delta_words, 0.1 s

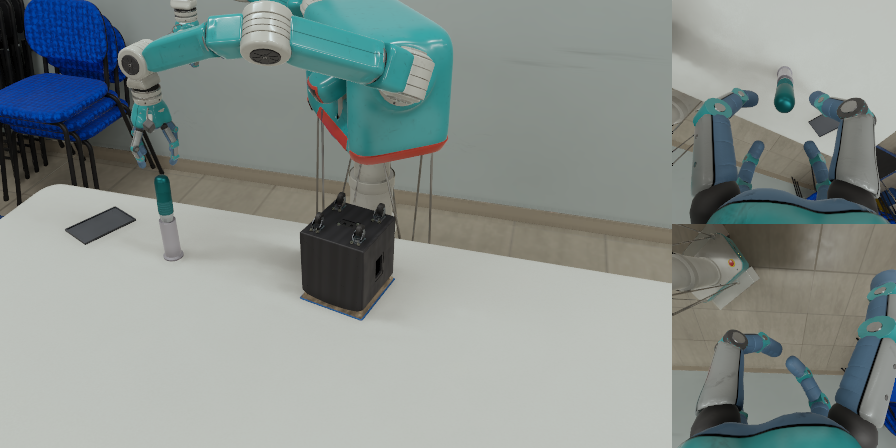R -403 633 1775, -1 100 0, -51 -1 86, 11, tips 0 -12 111, 96 0 108, 0 12 111, -94 0 110. L -397 663 1297, 0 100 -1, -54 -1 -84, 74, tips 0 44 124, 44 0 123, 0 -44 123, -44 0 123. Base. Camera 1693, -1 55 84, 100 1 0

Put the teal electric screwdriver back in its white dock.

done
